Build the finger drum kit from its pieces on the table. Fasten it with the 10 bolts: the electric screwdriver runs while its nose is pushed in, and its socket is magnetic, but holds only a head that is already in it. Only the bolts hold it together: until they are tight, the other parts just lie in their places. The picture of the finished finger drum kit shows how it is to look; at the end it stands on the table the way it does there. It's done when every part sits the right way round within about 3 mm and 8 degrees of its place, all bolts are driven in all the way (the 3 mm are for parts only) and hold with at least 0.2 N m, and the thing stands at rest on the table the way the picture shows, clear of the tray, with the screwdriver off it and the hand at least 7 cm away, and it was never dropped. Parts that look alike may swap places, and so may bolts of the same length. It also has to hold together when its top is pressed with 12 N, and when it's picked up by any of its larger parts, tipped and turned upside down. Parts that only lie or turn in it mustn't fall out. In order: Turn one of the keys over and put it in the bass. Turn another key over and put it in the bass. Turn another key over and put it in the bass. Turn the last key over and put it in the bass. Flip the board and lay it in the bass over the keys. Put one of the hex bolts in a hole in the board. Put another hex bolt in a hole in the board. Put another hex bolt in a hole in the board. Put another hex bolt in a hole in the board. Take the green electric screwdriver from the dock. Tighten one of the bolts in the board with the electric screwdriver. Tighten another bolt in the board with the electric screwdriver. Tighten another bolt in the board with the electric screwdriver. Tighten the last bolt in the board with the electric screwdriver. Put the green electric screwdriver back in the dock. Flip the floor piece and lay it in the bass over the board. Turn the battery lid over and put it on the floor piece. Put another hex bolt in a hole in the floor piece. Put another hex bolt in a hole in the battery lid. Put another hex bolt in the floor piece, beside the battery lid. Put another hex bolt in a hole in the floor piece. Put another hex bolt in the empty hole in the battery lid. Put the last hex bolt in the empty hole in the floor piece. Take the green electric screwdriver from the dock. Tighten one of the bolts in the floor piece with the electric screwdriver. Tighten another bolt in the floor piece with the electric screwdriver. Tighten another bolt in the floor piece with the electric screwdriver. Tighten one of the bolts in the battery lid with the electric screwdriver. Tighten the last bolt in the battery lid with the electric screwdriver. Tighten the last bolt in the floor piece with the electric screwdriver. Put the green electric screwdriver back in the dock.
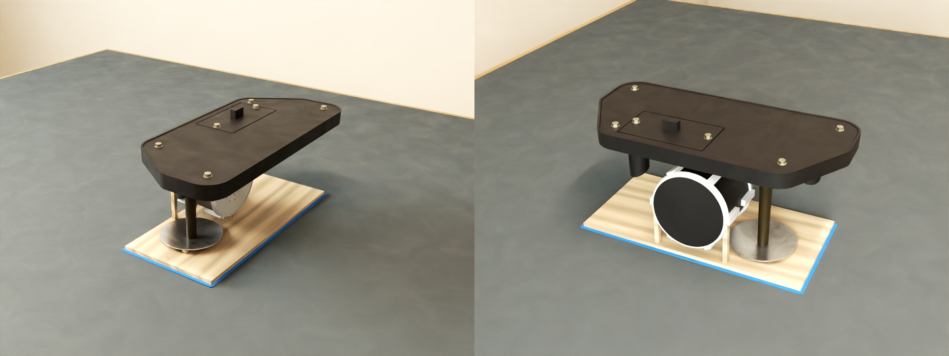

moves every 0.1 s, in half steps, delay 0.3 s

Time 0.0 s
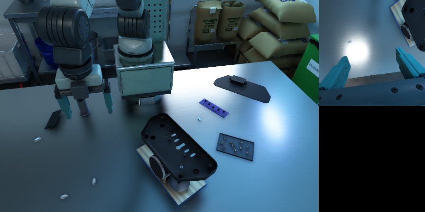C544 R458607348500600500598500521094e470517423

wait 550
R500502500500504500500
R498510501504512499500
R497522503509524498500
R494534502513540497500
R495542504516552497500
R497550505520558496500
R495550504519558494493
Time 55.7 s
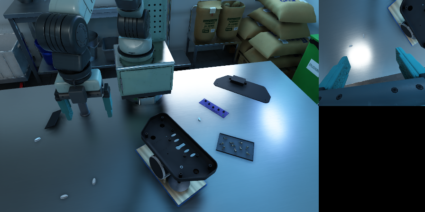C544 R457610349501600504600499508094e470518421

R495550504518558493500
R495548504516558491486
R497548503517558489500
R497548500517560489485
R499548498514558488500
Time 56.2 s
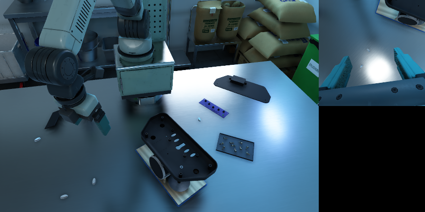C544 R456622350511598517591497459087e468526409

R497552500511560485482
R497550500510558484500
R495546497509558482485
R498544494506558482500
R498546494503558482494
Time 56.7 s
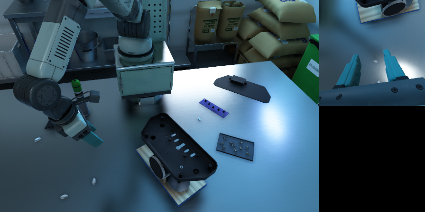C544 R455637350535592518550498413045e462535401

R496546493500558482500
R495546491499558480500
R494546490497560481500
R492548491494560481500
R492546488492558481500
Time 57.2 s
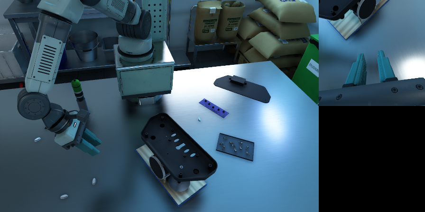C544 R455649348555583496497497400026e452541399

R491546487490558482503
R491546489489558483500
R489546491487560485500
R487546490486560486495e450540506
R484544490485558489500
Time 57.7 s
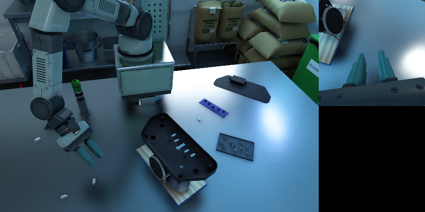C544 R453662345557572460444497417029e438546401

R482546491484560490500
R481546493482560491500
R481544493484556493500
R480540496485550495500
R486530499489538496500
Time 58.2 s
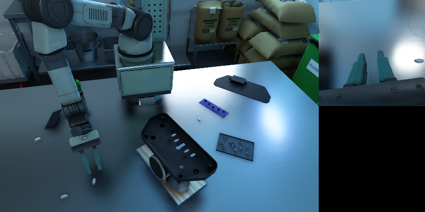C544 R449674342532558425408498460024e427558401

R492518499492524499500
R496506498494510500500
hold
hold
hold
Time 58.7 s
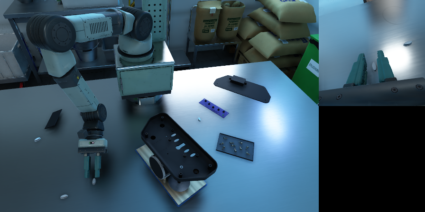C544 R445683342505549413400500494024e427573395

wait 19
R500502500500502500500
R500510500500504500500
R499518498500504500500
R499522498500506500500
R500522500500506500500
R501514502500504500500
